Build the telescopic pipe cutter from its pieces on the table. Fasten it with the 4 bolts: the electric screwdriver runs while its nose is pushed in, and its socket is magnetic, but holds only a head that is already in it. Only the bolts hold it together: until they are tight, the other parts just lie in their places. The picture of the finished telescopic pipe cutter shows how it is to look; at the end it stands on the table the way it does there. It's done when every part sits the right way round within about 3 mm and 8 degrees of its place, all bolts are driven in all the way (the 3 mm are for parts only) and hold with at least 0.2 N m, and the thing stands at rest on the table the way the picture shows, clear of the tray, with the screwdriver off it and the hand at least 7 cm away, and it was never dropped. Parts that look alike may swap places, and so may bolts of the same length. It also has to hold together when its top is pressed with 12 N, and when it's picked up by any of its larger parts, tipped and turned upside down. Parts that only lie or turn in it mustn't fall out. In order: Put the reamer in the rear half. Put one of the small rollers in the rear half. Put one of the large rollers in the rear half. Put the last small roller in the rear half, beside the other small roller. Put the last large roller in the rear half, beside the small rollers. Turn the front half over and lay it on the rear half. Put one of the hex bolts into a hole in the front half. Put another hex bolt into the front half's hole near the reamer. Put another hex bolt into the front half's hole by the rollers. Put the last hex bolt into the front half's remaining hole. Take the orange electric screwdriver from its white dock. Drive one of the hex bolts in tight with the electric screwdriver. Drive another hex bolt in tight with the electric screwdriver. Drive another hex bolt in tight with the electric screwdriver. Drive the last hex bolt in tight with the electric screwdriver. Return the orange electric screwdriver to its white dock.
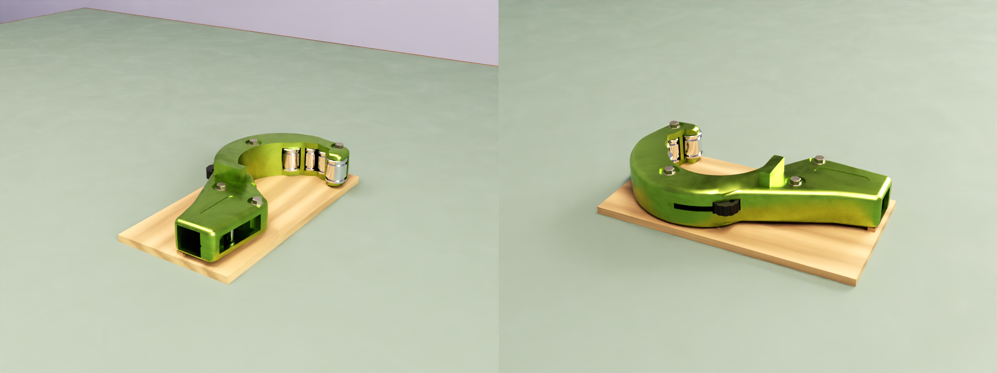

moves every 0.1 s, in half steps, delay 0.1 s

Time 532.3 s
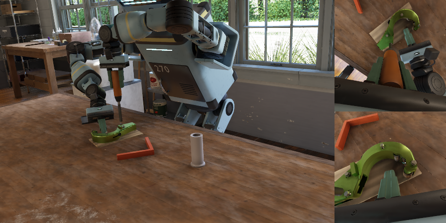C518 R425624573523564427405500470000e383550674 L443578588500600499404500528032e509512550

hold
hold
hold
hold
hold
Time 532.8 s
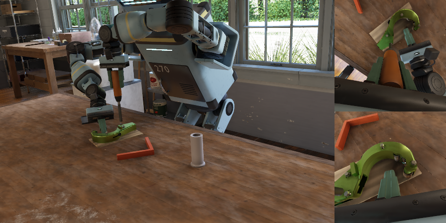C518 R425624573523564427405500470000e383550674 L443578588500600499404500528032e509512550

hold
hold
hold
hold
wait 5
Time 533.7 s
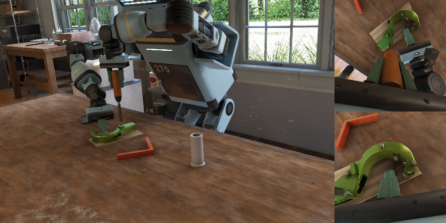C518 R425624573523564427405500470000e383550674 L443578588500600499404500528032e509512550

hold
hold
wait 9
R500512502e502512502
R500516500 L500504500
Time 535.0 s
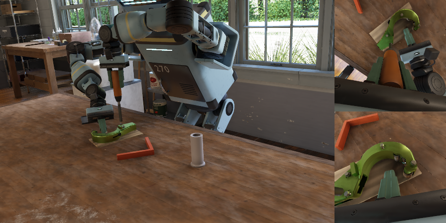C518 R425624573523564427405500470000e383550674 L443578588500600499404500528032e509512550

R498516500 L498506500
L498508498
L498504498
L498504500
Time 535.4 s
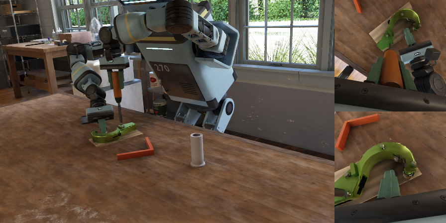C518 R425624573523564426405500470000e383552674 L443579588500600499404500528032e508512550

L500504500
L500506500
L500506500
L500510498
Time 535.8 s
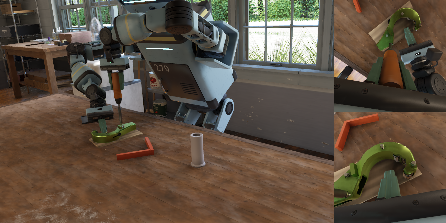C518 R425624573523564426405500470000e383552674 L443580588500600499404500528032e508512550

L500514498
L498516498
L500514500
hold
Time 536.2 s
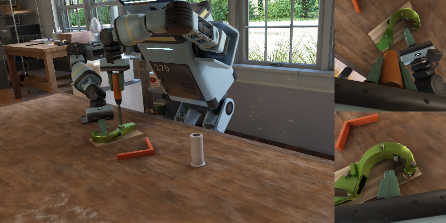C518 R425624573523564426405500470000e383552674 L442581588499600499404499528032e508513550

hold
hold
hold
hold
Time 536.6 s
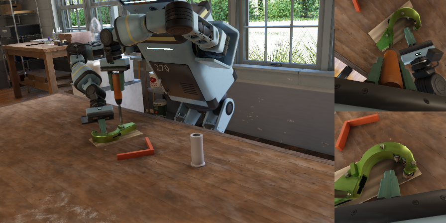C518 R425624573523564426405500470000e383552674 L443581588500600499404500528032e508513550

hold
hold
L502508494
L501502492
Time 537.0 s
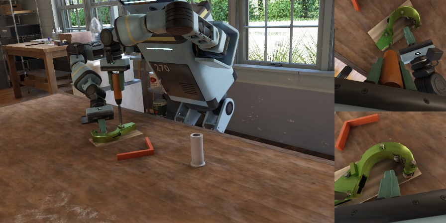C518 R425624573523564426405500470000e383552674 L443581588499600500404499528032e508513550

L500494496
L502490500
L502486502
L498484500
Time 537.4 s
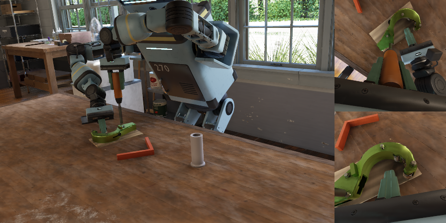C518 R425624573523564426405500470000e383552674 L443580588500600499404500528032e508512550

L498490498
L500496498
hold
hold
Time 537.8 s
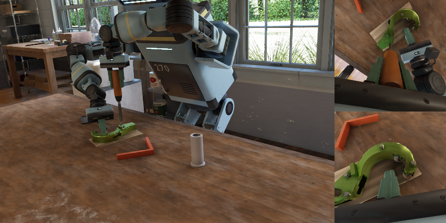C518 R425624573523564426405500470000e383552674 L443578588500600499404500528032e509511550

hold
hold
hold
hold
hold
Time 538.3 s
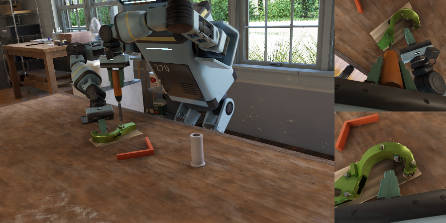C518 R425624573523564426405500470000e383552674 L443578588500600499404500528032e509511550

hold
hold
hold
hold
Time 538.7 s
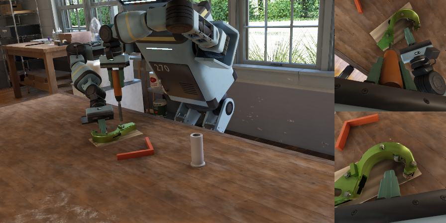C518 R425624573523564426405500470000e383552674 L443578588500600499404500528032e509511550

hold
hold
hold
hold
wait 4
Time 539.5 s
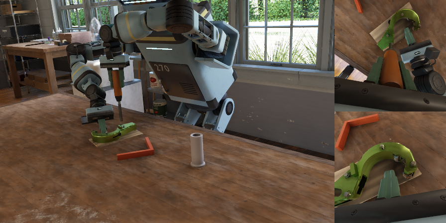C518 R425624573523564426405500470000e383552674 L443578588500600499404500528032e509511550

hold
hold
hold
hold
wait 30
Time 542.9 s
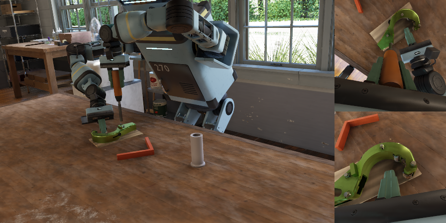C518 R425624573523564426405500470000e383552674 L443578588500600499404500528032e509511550

hold
hold
hold
hold
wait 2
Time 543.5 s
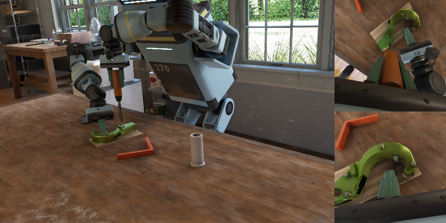C518 R425624573523564426405500470000e383552674 L443578588500600499404500528032e509511550

hold
hold
hold
hold
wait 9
